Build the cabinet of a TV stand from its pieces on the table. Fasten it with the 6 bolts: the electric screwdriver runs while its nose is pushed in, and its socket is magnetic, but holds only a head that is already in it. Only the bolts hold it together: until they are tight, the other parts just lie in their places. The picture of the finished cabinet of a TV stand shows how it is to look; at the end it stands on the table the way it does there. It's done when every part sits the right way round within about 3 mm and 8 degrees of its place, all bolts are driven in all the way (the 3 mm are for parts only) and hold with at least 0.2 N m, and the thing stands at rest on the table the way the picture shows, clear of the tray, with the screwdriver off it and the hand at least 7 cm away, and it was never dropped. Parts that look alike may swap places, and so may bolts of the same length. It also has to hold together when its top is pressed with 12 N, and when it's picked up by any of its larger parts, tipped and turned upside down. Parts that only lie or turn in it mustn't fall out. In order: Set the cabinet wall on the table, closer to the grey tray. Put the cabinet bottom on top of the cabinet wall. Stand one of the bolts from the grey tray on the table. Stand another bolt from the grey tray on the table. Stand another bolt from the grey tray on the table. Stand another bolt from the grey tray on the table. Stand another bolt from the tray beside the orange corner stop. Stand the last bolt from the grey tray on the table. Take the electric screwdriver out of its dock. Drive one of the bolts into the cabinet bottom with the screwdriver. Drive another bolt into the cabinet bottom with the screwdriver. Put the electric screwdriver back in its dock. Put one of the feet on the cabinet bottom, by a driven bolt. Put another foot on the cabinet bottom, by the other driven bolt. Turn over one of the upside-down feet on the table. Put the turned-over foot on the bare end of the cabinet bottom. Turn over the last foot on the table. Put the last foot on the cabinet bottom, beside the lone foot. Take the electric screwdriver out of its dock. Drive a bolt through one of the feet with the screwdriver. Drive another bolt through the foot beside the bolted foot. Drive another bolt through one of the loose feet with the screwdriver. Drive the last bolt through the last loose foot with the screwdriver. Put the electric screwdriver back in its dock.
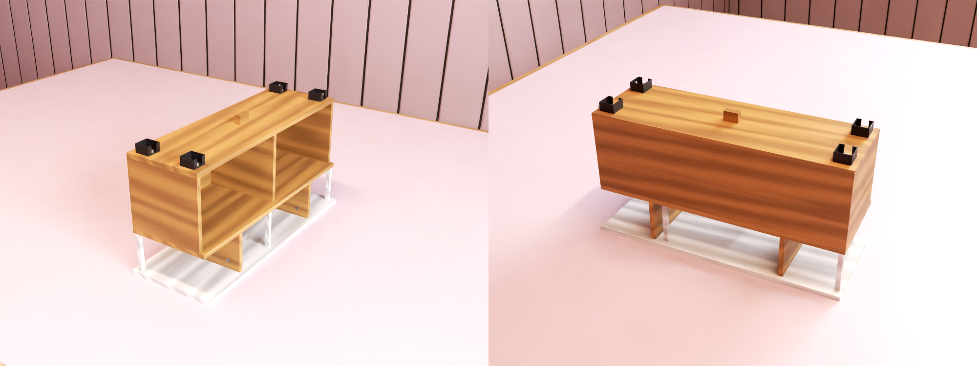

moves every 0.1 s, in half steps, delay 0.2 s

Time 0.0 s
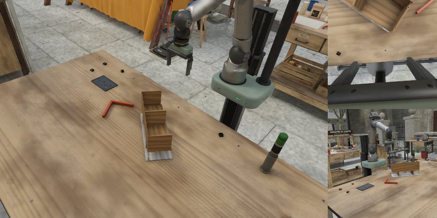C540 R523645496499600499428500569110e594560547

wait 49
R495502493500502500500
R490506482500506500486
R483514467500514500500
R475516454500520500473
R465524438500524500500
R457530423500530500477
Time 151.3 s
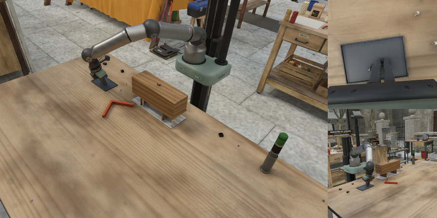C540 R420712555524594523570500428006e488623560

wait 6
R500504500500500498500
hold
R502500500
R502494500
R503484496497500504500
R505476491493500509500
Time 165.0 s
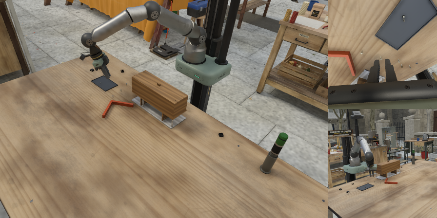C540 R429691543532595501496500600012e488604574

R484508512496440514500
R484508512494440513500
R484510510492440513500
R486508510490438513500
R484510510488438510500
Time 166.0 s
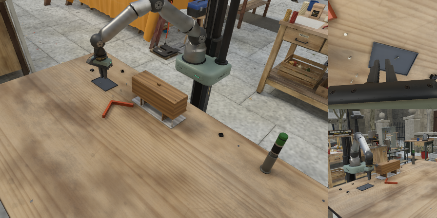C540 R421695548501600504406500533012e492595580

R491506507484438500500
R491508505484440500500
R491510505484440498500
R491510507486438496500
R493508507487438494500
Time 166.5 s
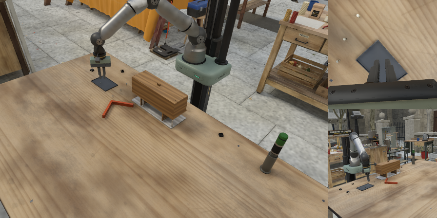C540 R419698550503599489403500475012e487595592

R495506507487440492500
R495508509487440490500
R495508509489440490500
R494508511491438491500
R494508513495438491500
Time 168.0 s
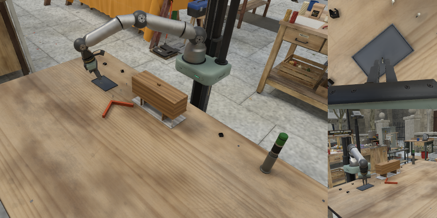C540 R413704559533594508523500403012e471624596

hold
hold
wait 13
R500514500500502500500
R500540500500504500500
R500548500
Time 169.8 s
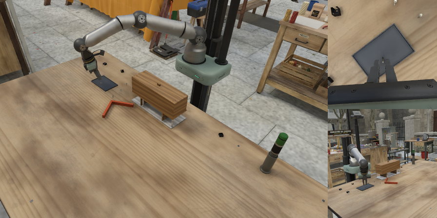C540 R413704559533594509526500403012e470625596

R502528498
hold
hold
hold
hold
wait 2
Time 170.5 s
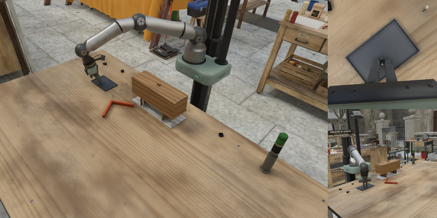C540 R413711559533594508525500403012e470628595

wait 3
R498502500500502500500
hold
R500504500
hold
hold
R500504500500500500497
R500504500500500500508
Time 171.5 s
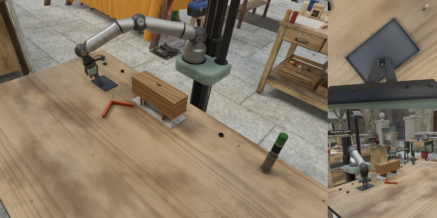C540 R413712559533594508524500403012e469629595

R500504500500500500497
R502504502500500500497
hold
R500504500
hold
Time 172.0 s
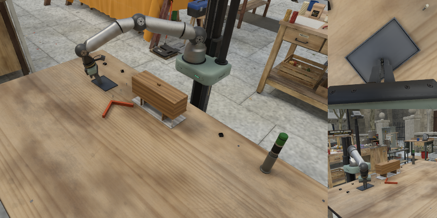C540 R413712559533594508524500403006e469628595

hold
R500506500
hold
R500504500
hold
hold
hold
hold
R500506500
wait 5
Re503496492
hold
hold
hold
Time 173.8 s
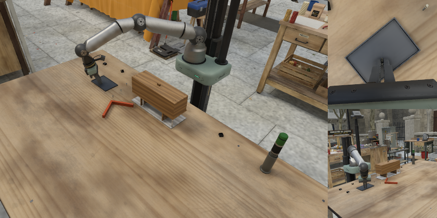C540 R413712559533594508524500403006e470628595

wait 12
R500504500
hold
R500502500
R500496500
R500490498
R501480494500498500500
R504472484500494502500
R506470473499490504500
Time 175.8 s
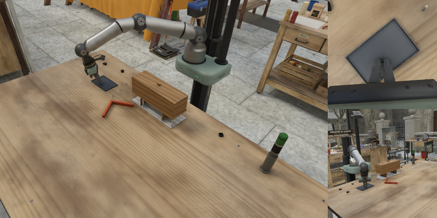C540 R413711558533594508524500403006e470627594

R507470465497488510500
R506474456493488519500
R507478455492488529500
R503484454486488538500
R501486456481488546500
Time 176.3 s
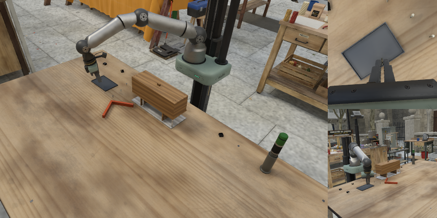C540 R414704552527596508531500405006e473618592

R498488461478490551500
R495488463478492555500
R493486465476496555500
R495486465476496551500
R498490473480498539500
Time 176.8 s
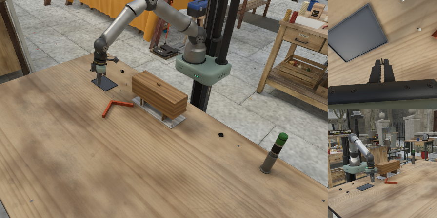C540 R414700540485599494541501409006e485596594

R499492480485498530500
R498494486488500525500
R500494484489500523500
R498494484488500527500
R499492480485500530500e577534378
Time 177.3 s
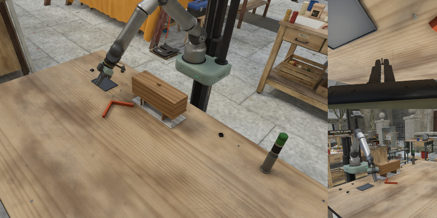C540 R414697532447581475543501410006e500586579

R497490479485500532500
R494500485487502532500
R497514481487500530500
R498526488490500525500e529576427
R499540496494502515500
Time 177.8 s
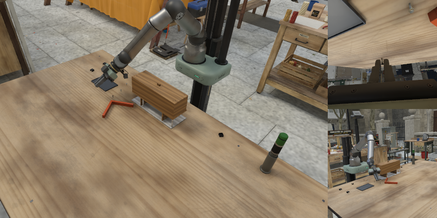C540 R414696527428560465544500410006e518596550

R501544496
R500540500500500502500
R500532500
R500522502
R500510502
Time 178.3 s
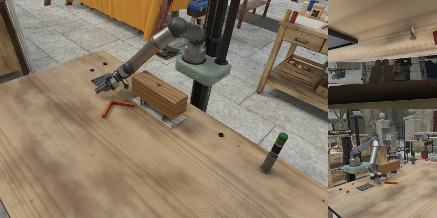C540 R414705525421549462544501410006e521611537

hold
R500502500
hold
hold
hold
hold
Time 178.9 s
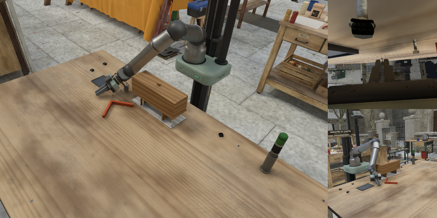C540 R414708525421549462544501410006e521614537

hold
hold
R500506500496500499500
R498512500494500497500e494512497
R498512500494500497500
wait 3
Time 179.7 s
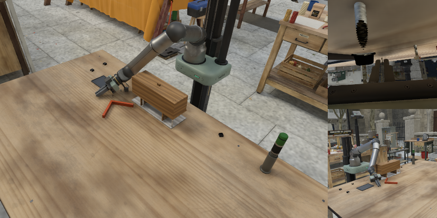C540 R413710525422549460544497410006e520616536

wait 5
R500504500
R500506500e505514491
hold
hold
hold
hold
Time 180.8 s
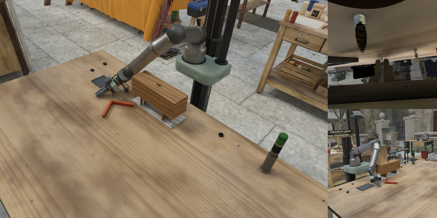C540 R413711525422549460544497410006e520618535

hold
hold
hold
hold
R500502500
hold
R500504500
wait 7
R500504500500500500503
hold
hold
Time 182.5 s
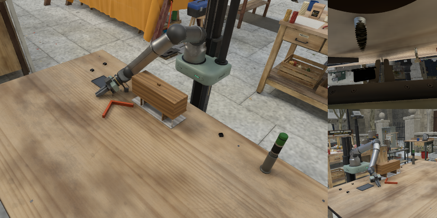C540 R413711525422548460544497410006e520618535

hold
R500500500500500498507
hold
hold
hold
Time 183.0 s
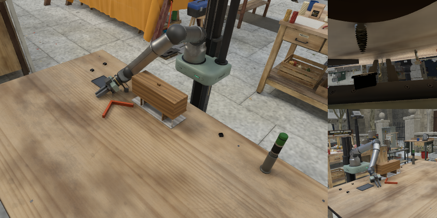C540 R413711525422549460544497410016e520618535

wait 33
R500498500
R500494500500500502500
R500490500
R500484500
R500474500
R500462500
R500446500
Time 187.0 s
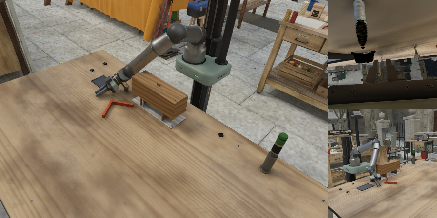C540 R413709525422548460544497410016e521616535

R500430500
R500416500
R500410500
R500406500
R498412498
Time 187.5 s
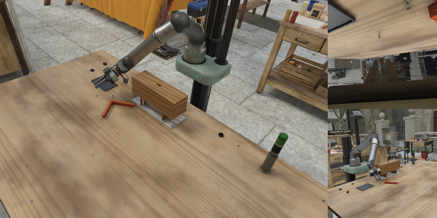C540 R413692525422548460544497410016e525603541

R500426498
R500444500
R500464500
R498480500
R500492500
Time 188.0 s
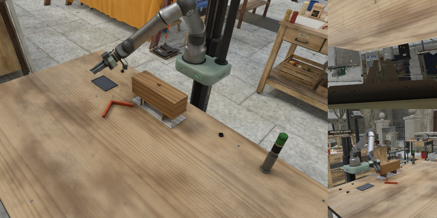C540 R413670525422548460544497410016e530587552

hold
hold
hold
B500502500
B500509500
B500522500
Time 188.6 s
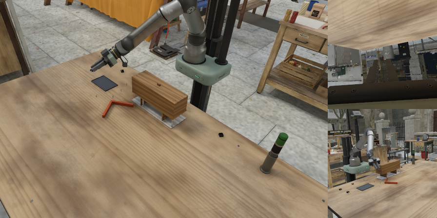C540 R413667525422548460544497410016e531585553

B500536500
B500547500
B500554500
B500559499
B500560499
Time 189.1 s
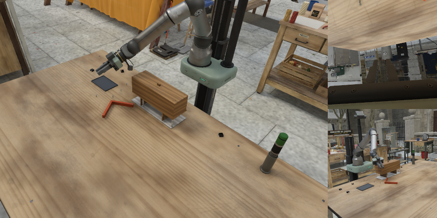C540 R424667515422548460544497410016e541585543

B500558500
B500553500
B500545500
B500533500
B500521500
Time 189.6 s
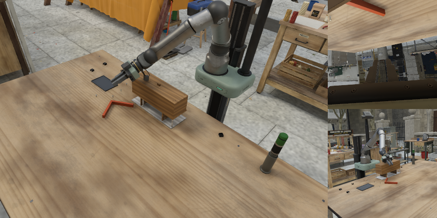C540 R445667494422548460544497410016e564585521

R498500502
hold
hold
hold
hold
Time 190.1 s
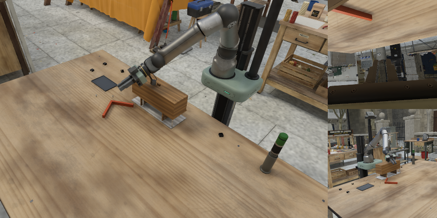C540 R454667485422548461543497410016e571585513

hold
hold
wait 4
R504500499
R513498494503500496500
R526496488503500492500
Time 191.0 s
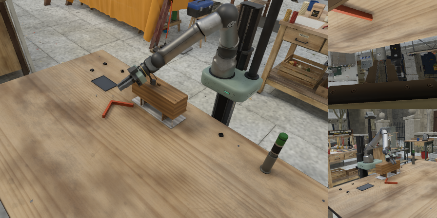C540 R454667485422548460543497410016e571585514

R541496482506500489500
R559496472508500485505
R574494467509498481500
R585496462511498477500
R591496457511500477500
